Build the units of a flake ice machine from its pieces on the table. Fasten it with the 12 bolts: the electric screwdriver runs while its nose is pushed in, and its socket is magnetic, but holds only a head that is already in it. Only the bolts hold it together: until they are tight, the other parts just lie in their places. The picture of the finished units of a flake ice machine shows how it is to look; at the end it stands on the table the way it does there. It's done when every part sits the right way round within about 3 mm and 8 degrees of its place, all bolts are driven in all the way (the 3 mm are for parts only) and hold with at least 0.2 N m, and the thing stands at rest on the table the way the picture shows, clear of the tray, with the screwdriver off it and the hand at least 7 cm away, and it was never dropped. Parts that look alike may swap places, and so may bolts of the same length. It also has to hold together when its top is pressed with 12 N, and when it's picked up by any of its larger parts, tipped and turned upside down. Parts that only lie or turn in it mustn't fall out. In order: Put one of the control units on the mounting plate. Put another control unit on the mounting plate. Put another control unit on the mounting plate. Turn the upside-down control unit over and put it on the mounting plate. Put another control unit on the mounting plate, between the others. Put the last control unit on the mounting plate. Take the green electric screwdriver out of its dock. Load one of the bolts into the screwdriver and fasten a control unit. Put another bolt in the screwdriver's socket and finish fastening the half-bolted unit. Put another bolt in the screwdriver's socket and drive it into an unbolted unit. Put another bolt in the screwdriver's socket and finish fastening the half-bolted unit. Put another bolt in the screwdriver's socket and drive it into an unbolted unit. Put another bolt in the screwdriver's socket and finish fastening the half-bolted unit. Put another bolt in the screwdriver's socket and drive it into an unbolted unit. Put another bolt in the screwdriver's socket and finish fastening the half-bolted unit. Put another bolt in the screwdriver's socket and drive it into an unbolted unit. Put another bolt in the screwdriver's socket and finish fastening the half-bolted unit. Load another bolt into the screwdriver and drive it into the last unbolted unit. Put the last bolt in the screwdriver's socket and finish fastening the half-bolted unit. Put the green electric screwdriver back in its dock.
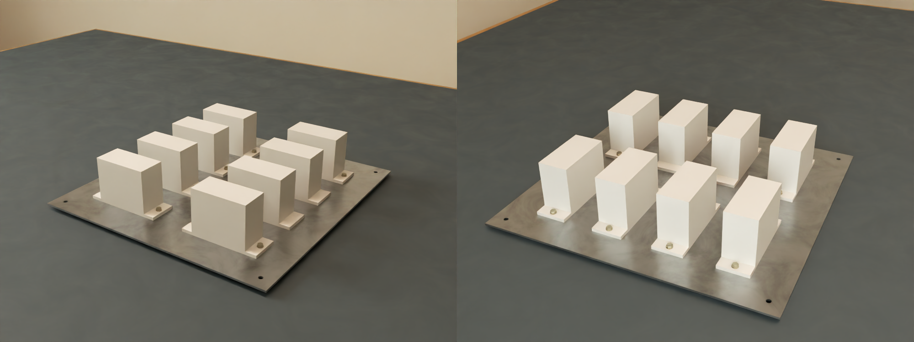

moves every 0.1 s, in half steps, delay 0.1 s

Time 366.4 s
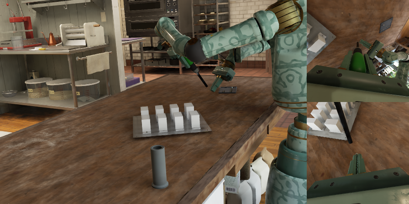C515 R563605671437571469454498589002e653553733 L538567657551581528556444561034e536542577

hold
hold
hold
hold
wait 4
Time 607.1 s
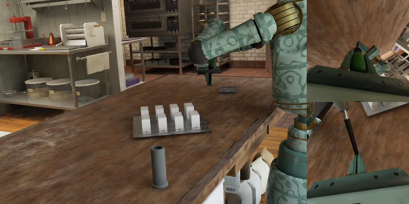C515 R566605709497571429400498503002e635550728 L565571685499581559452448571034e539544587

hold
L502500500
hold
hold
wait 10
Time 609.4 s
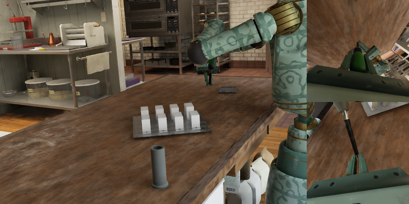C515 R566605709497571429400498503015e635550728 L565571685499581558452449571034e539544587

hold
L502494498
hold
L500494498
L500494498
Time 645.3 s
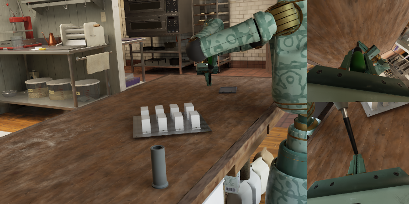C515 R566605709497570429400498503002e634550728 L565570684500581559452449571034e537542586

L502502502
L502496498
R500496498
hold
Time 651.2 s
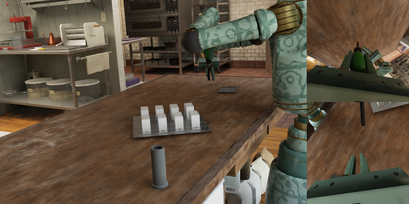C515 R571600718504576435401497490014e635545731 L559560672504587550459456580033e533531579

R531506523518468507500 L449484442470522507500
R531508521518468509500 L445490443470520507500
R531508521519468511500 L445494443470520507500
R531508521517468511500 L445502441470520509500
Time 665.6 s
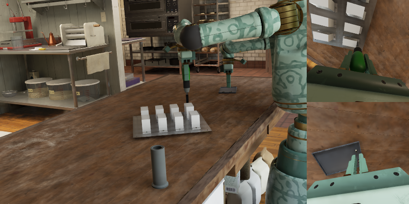C515 R595616735497599484476484404009e670552737 L529580637499600501494499600034e531528565

hold
L502506498
L502506498500500500500
hold
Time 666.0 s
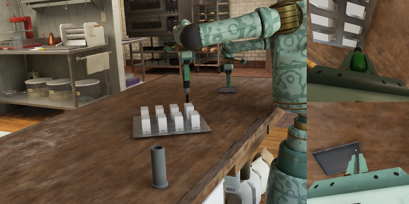C515 R595616735497599484476484404009e670552737 L529580637499600500494500600034e531528565

hold
L500506498
L500508498
hold
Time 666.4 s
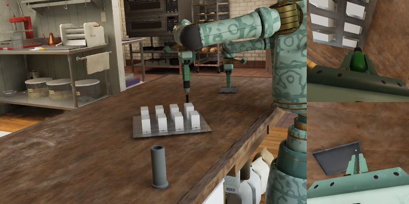C515 R595616735497599484476484404009e670552737 L529581637499600500494499600034e531528565

hold
hold
L502508498
hold
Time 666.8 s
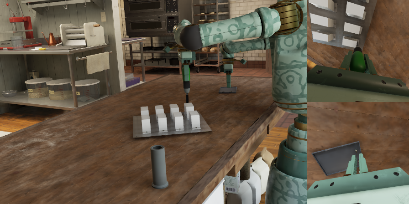C515 R595616735497599484476484404009e670552737 L529581637498600501494499600034e531528565

R500500500
R500504500 L500508500
R500510498
R500512498
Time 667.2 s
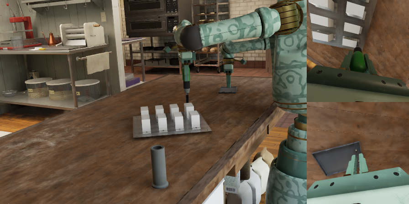C515 R595617735497599484476484404009e670552737 L529581637499600500494500600034e531528565

R500512500
R500510500 L500508498
R500510500
R502510500
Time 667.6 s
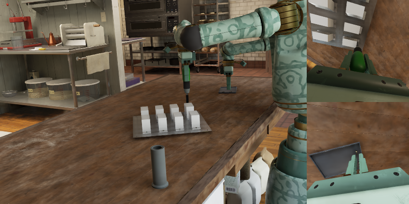C515 R595619735497599484476484404009e670553736 L529581637499600500494500600034e531528565

R502508500 L502508498
R500506500
R498506500
R500506500 L500508498
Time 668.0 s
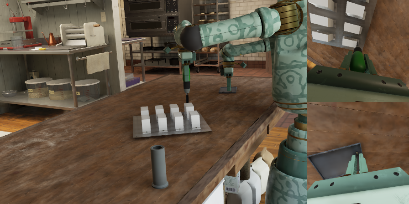C515 R596621735497599484476484404009e670554736 L529581637498600500494499600034e531528565

R500504500
R500504498
R500504498 L500508498
R500504498
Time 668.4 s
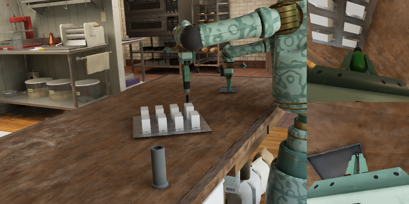C515 R595622735497599484476484404009e669555735 L529581637498600500494499600034e531529565

R500504498
R500500500
L500510500
hold
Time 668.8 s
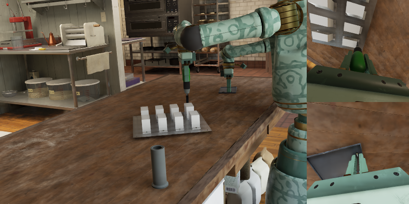C515 R596622735497599484476484404009e669555735 L529582637499600500494500600034e531529565

R500500498
hold
hold
R500500500500500500503
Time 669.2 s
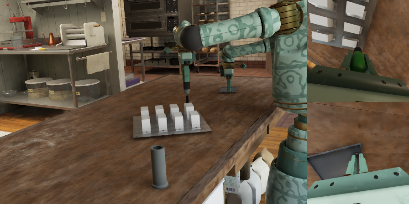C515 R596622735497599484476484404009e669555735 L529582637499600500494500600034e531529565

R500500498500500500503
R500500498500500500495
hold
R500500500 L500508498
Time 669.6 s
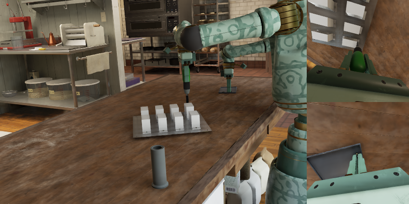C515 R596622735497599484476484404004e669555735 L529582637499600500493500600034e531529565

hold
R502500500
R504502500502500500500
R504502500504500500500
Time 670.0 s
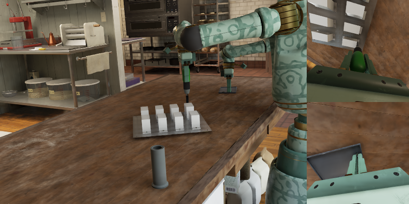C515 R596622735497599484476484404005e670555735 L529582637499600500494500600034e531529565

R504502500508500498500
R506504500512500495500
R506504500516500495500
R504504500518500495500
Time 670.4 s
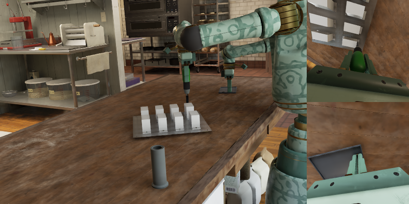C515 R596622735498600493476493403005e670555735 L529582637499600500494499600034e531529565

R502504500512500495500
R500502500504500498495
hold
hold
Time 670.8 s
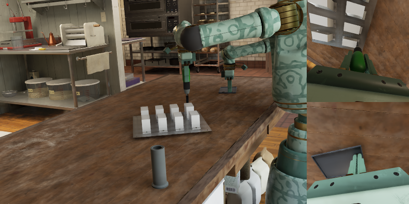C515 R597622735500600498476498403002e669555735 L529582637499600500494499600034e531529565

hold
hold
hold
hold
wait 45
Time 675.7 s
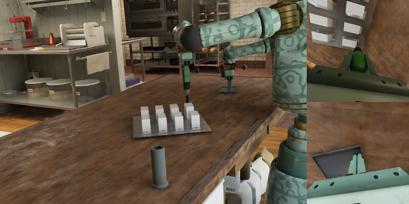C515 R597622735500600498476498403002e669555735 L529582637499600501494499600034e531529565

R498498500 L500502500
R494484494500504498500 L500482502
R487468489498510494500 L500458508
R481466483497520488500 L505432522
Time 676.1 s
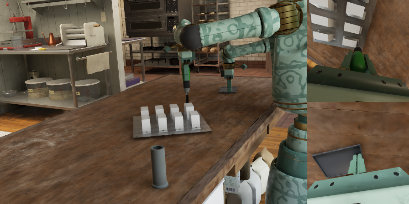C515 R596620734501600498474498404002e668555735 L529579638499600500494500600034e531528565

R477472479495528484500 L516418531504500500500
R473476473493530482500 L526424539516500499500
R471476471491532482500 L536438542528500499500
R471478469489532482500 L546454544536502500500
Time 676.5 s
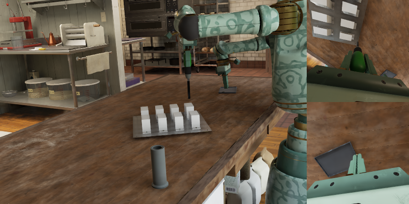C515 R591615730512599492455499411002e659553735 L533564645499600508494492599034e531519569

R471482469489532484500 L554470543536502500500
R469484469489532486500 L558482545536500498500
R467484470487532487500 L560494545538500498500
R466486468487532487500 L558506543538500498500
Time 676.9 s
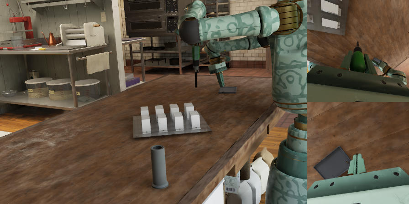C515 R584611723520596481435498424002e647550733 L544558655499594534494466594034e531522567

R466486466487532487500 L552516542536500498500
R466488468485532489500 L542522536530500499500
R464488468484532491500 L532524533524500499500
R466488468484532491500 L521524525514500499500
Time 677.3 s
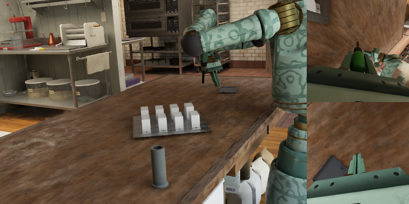C515 R577609716522591465418498442002e637548730 L554562663500584555494445584034e532534566

R466488466484532491500 L513522517
R466488466484534493500
R466488464484534495500 L502502502
R466490464482532495500
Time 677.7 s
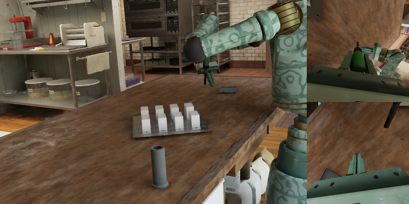C515 R570606709518585450407498464002e631547726 L556566667500582558494442581034e534539568

R466494462482532495500
R462496462482532497500
R464496462482530499500
R470496465484528499500
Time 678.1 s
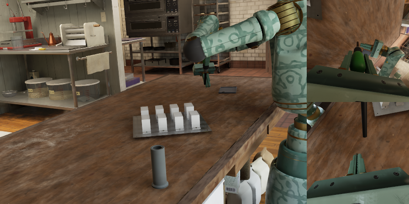C515 R562605701507576436401498487002e628549723 L556566667500582558494442581034e534539568

R476498467486524501500
R483500471492516500500
R489502478496508500500
R495502488
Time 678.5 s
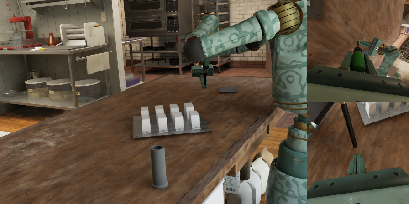C515 R557605694497571429400498502002e628552722 L556566667500582558494442581034e534539568

R500500496
hold
hold
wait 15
L500500498502500500500
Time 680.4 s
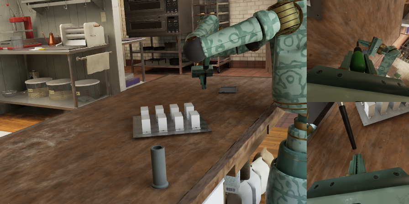C515 R557605693497570429400498503002e628552721 L556566667500582558494442581034e534539568

L500504500
L500508500
L500508504
L500508506
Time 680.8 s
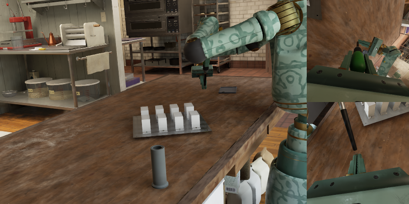C515 R557605693497570429400498503002e628552721 L556568667500581558494442581034e534540568

L500506506
L502504504502498500500
L502502504
L502502502
